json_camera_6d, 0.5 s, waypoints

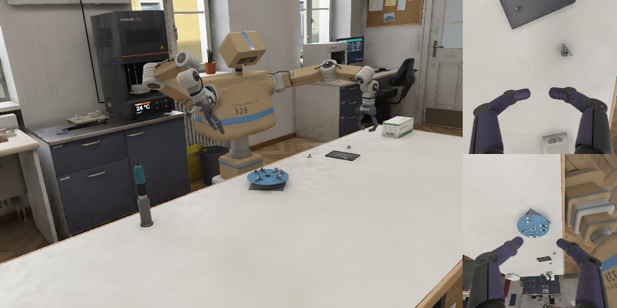R -54 -101 1517, 45 77 45, -42 -27 87, 56, tips 0 -36 146, 0 36 146. L 713 -120 1986, 5 94 32, -52 -25 82, 27, tips 0 22 130, 0 -22 131. Base. Camera 643, -7 -95 -31
{"right": {"position": [-0.054, -0.101, 1.517], "rotation": [-0.788, 0.582, -0.203, -0.420, -0.267, 0.867], "gripper": 0.056, "thumb": [0.000, -0.036, 0.146], "index": [0.000, 0.036, 0.146]}, "left": {"position": [0.713, -0.120, 1.986], "rotation": [-0.853, 0.211, -0.478, -0.520, -0.252, 0.816], "gripper": 0.027, "thumb": [0.000, 0.022, 0.130], "index": [0.000, -0.022, 0.131]}, "base": [0.000, 0.000, 0.000]}

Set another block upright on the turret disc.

{"right": {"position": [-0.054, -0.101, 1.517], "rotation": [-0.788, 0.581, -0.203, -0.420, -0.267, 0.868], "gripper": 0.056, "thumb": [0.000, -0.036, 0.146], "index": [0.000, 0.036, 0.146]}, "left": {"position": [0.587, -0.103, 1.956], "rotation": [-0.999, -0.013, 0.044, 0.046, -0.337, 0.940], "gripper": 0.028, "thumb": [0.000, 0.022, 0.130], "index": [0.000, -0.022, 0.131]}, "base": [0.000, 0.000, 0.000]}
